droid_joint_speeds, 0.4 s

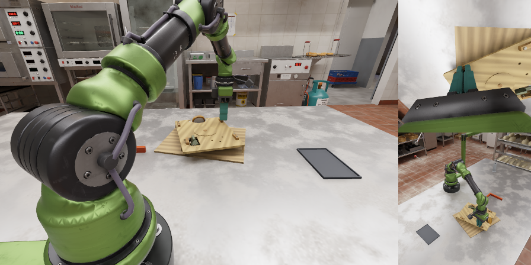R joints 33 54 15 60 -36 79 -127, 508 -237 60, 0 0 -100, -100 7 0, 6. Camera -174 -122 314, 90 -2 -43, -3 -100 -1

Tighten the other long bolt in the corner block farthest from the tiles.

[-0.13, -0.06, -0.27, 0.07, 0.27, -0.07, 1.38, 0.93]
